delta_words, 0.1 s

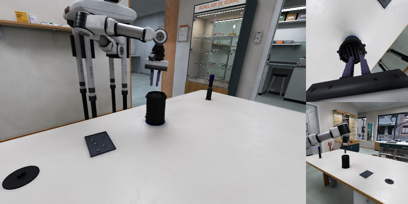R 11 160 734, -8 100 1, -99 -9 9, 18. Base. Camera 377, 1 34 94, 100 -3 0

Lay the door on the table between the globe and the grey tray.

R right 0 tipaway 0 B502492500
